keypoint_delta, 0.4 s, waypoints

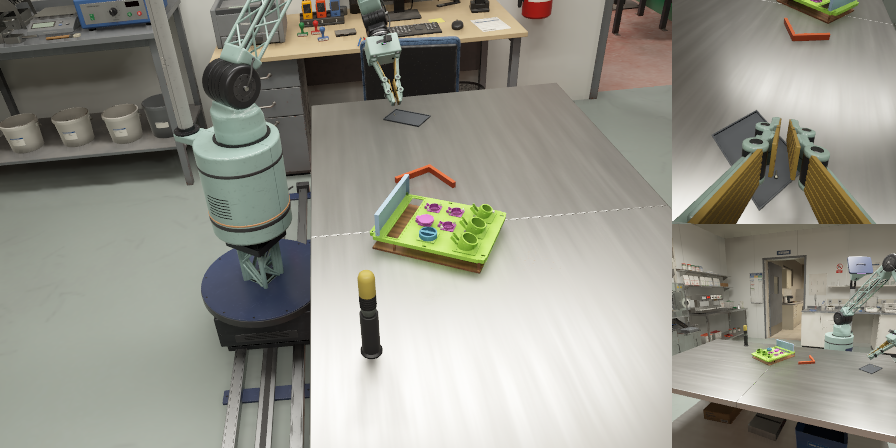R 141 864 2019, 15 66 -74, -98 2 -18, 11. Base. Camera 1708, -5 57 82, 100 9 0

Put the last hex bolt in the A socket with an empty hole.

R491542539507494498507493495 B500500500
